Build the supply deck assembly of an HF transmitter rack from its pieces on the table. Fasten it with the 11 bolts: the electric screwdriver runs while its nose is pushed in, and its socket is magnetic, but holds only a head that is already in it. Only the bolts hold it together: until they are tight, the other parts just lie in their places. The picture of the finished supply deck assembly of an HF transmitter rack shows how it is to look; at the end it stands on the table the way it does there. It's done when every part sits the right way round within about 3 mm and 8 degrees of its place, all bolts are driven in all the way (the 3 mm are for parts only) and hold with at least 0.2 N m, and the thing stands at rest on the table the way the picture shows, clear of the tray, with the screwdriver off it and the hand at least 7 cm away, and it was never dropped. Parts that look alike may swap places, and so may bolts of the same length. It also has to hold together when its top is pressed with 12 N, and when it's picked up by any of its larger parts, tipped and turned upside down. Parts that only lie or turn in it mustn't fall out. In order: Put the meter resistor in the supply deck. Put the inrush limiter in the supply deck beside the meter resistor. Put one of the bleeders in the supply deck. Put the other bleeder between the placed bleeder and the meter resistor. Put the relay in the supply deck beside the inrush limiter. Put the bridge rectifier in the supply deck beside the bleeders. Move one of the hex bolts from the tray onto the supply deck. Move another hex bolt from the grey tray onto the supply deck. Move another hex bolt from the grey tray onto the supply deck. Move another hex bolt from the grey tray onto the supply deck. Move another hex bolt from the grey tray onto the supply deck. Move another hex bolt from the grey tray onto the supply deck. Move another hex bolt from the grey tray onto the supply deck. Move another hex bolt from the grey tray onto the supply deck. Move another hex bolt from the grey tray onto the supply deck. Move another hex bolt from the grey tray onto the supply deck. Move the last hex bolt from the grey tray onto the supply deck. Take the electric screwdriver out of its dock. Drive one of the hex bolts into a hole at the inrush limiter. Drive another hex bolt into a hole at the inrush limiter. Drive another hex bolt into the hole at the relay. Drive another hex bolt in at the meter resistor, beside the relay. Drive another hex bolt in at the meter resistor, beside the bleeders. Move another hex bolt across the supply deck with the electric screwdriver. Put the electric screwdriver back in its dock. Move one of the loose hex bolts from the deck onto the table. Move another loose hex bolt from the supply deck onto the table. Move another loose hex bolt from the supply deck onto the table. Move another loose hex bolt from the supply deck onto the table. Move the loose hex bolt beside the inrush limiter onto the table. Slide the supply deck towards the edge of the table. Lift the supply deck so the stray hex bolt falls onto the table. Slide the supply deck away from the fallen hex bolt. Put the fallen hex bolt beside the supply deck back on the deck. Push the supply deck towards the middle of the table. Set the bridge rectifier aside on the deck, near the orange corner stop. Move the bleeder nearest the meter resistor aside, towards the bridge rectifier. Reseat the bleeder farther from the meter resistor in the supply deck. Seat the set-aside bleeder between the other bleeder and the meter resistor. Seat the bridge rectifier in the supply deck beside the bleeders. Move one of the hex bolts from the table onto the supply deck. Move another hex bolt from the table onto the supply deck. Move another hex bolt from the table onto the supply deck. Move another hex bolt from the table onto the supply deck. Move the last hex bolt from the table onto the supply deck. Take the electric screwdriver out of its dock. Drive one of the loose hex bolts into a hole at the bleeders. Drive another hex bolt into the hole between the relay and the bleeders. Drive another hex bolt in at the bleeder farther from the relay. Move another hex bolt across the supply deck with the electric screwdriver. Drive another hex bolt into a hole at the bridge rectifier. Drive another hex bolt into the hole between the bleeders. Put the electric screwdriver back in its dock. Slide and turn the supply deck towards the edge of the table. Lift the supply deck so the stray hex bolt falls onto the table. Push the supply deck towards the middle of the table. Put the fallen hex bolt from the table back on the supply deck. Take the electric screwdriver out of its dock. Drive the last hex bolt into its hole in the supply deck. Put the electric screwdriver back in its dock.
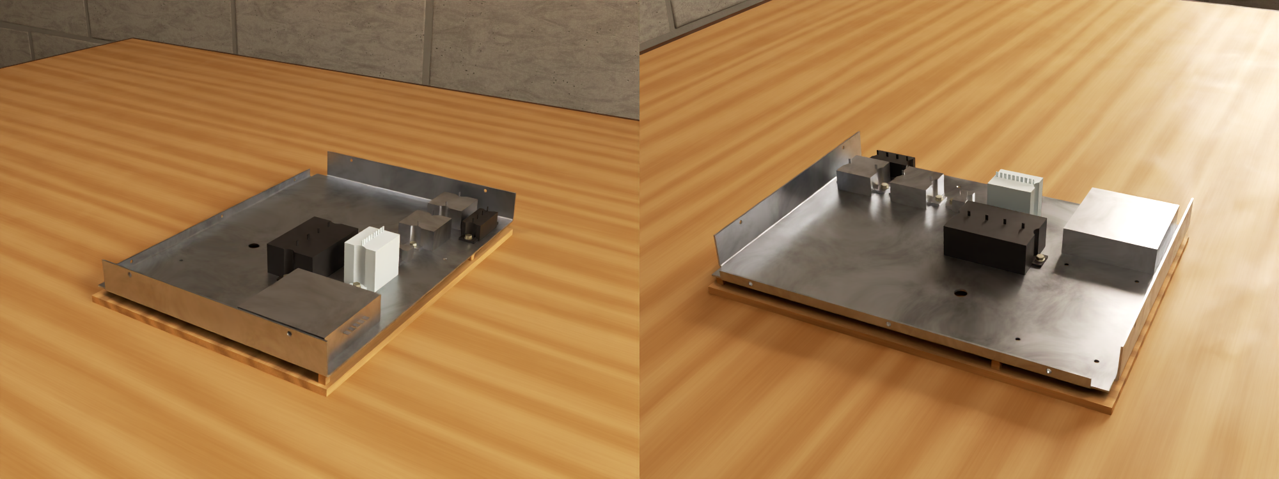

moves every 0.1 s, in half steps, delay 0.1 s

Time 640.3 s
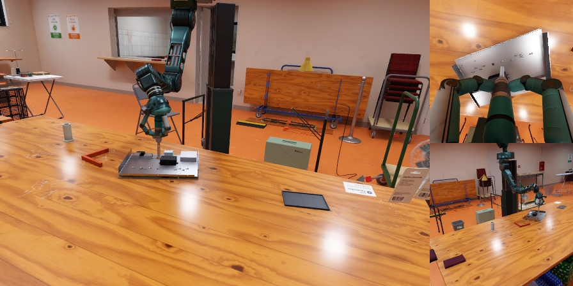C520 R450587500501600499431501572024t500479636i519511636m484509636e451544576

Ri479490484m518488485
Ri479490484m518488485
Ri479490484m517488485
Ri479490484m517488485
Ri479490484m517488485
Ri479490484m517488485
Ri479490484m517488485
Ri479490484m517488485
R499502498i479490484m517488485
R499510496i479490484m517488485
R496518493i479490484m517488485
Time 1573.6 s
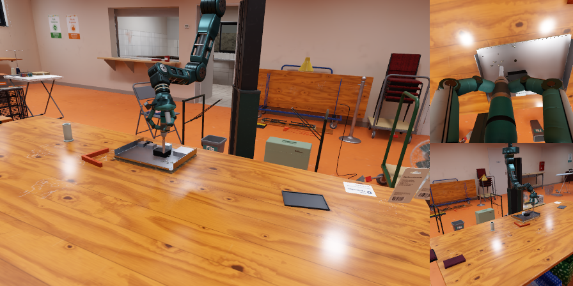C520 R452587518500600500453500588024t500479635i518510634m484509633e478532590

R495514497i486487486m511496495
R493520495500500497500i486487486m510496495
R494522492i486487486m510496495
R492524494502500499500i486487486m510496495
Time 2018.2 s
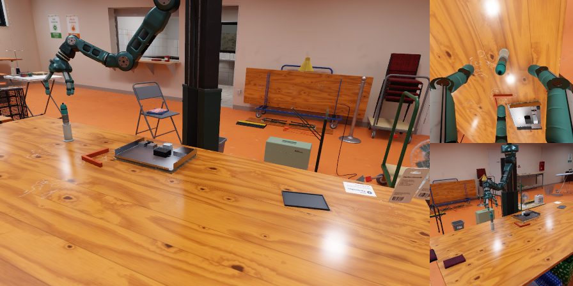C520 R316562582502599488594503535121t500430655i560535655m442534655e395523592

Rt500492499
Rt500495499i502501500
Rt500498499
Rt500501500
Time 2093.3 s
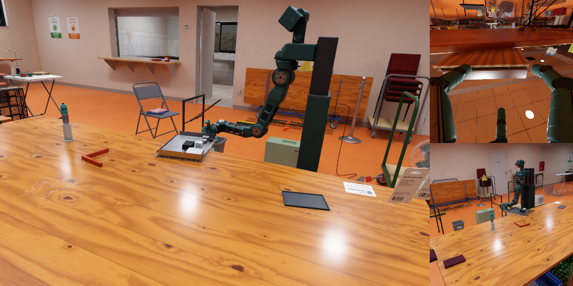C520 R493622620484483403587450494120t500432652i559534653m441534652e575618641

R487500487
R486500483500502500500
R483500480500504500500
R484500477
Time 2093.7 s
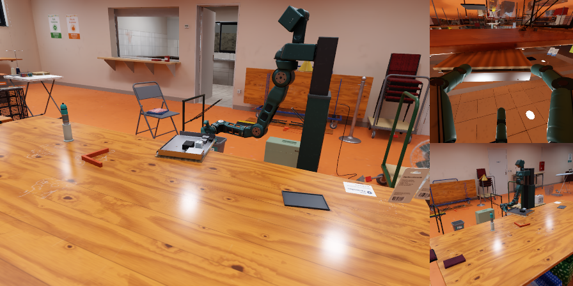C520 R491622618483483403587451493120t500432652i559534653m441534652e574617641

R488502473500502500500
R490502472
R493500472500502500500
R493498470
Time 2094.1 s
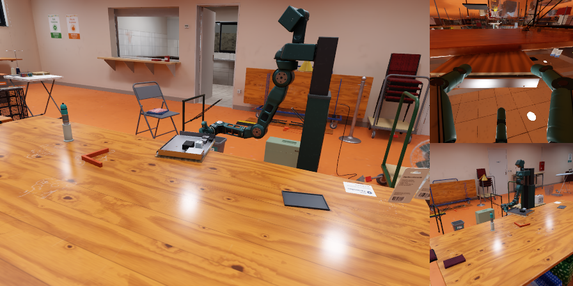C520 R488622613481483403587451492120t500432652i559534653m441534652e574618639

R493500470
R493500470
R494500471
R494498471
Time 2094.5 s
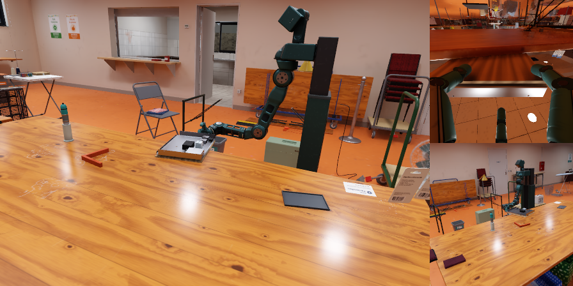C520 R487622606481483403587451492120t500432652i559534653m441534652e574618636

R494498471
R494498474
R495500478
R496500480
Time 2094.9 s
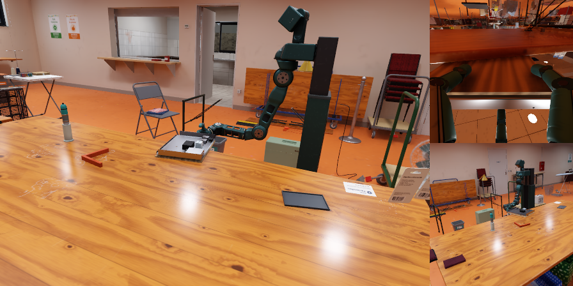C520 R485622600481483403587451492120t500432652i559534653m441534652e575618635

R497502481
R497502484
R498502486
R500500487
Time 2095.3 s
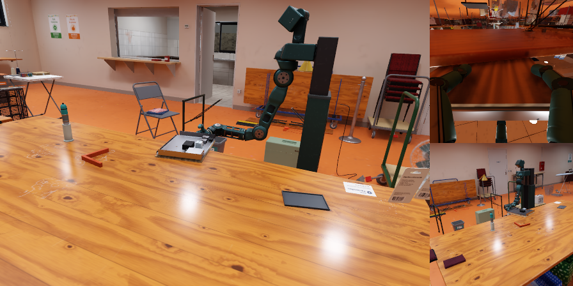C520 R484622596481483403587451492120t500432652i559534653m441534652e575619633

R498500488
hold
R499500496
hold
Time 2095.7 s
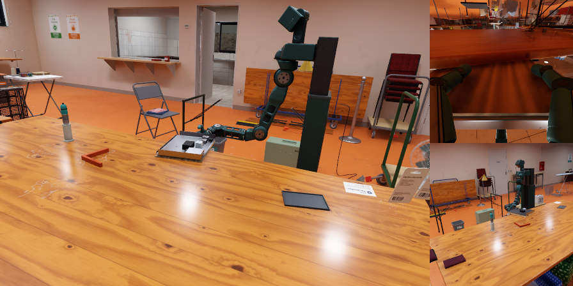C520 R484622594481483403587451492120t500432652i559534653m441534652e575619633

hold
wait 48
R500498500
R500496500
R500494500
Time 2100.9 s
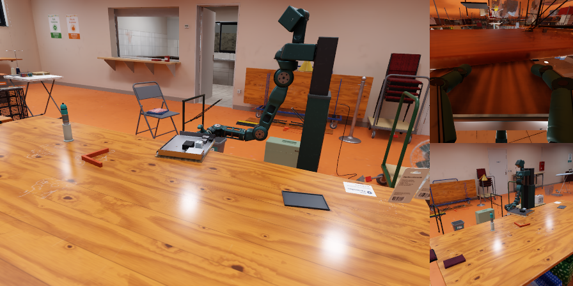C520 R484622594481483403587451492120t500432652i559534653m441534652e575619633

hold
R500496500
R500496500
R500496500
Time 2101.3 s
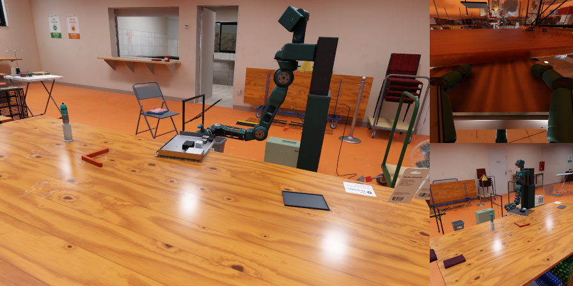C520 R484621594481483403587451492120t500432652i559534653m441534652e575619633

hold
R500496500
R500494500
R500494500
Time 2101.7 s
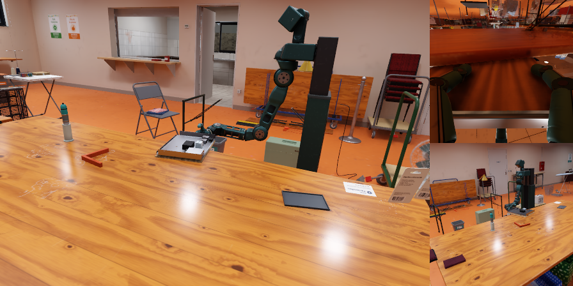C520 R484620594481483403587451492120t500432652i559534653m441534652e575619633

R500494500
R500492500500500500500
R500492500
R500490500500500500500t500501500
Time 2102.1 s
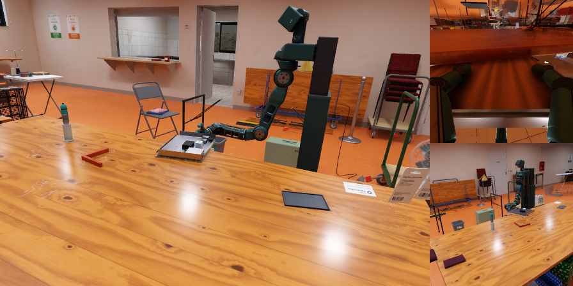C520 R484620594481484403586450491121t500431652i560535653m441534652e575619633

R500486500
R500484500500500500500
R500484500i498499500
R501488502t500502500
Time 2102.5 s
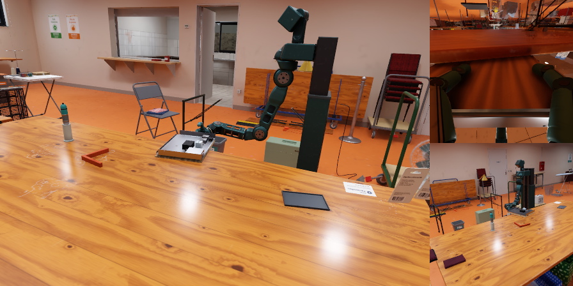C520 R484618594481485403586450491122t500431652i561535652m441534652e575619633

R503490500
R503492500500500500500i497498500
hold
Rt500503501
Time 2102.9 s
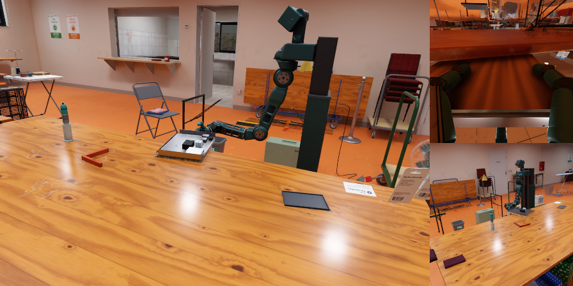C520 R484617593481485403586450491121t500431652i560535652m441534652e575619633

Ri497498501
Ri496498501
hold
hold
Rt500504500
Ri496497501
hold
Rt500504501i495497501
hold
hold
hold
hold
Rt500505500i494497501
hold
hold
hold
hold
Rt500505501
Ri494496501
hold
hold
hold
Ri493496501
hold
hold
hold
hold
Rt500506500
hold
hold
Ri492496502
hold
Rt500505501
hold
hold
Ri492496501
hold
hold
Ri492496500
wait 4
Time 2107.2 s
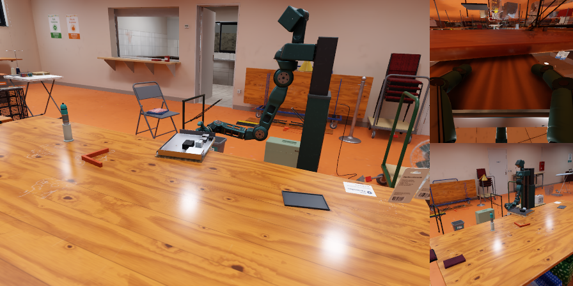C520 R484617594481485403586450490120t500432652i559534652m441534652e575619633

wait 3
R500492500
R500490500
R502488499501500502500
R502488499
R499484498503500500500
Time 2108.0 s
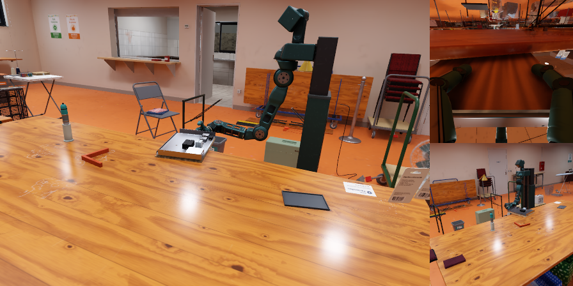C520 R484617593480486403586450490120t500432653i559534652m441534652e575619633

R499480498
R500478497503500500500
R502478499503500500500i493496501
R502476499503500500500
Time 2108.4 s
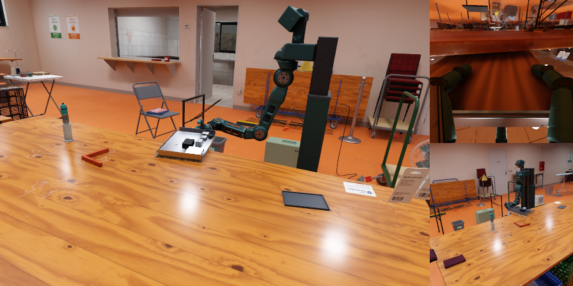C520 R484614593480488403586450489119t500432653i559534652m441534652e575619633

R500476497503500500500
R500478497504500499500
R500478497
R502480496503500500500
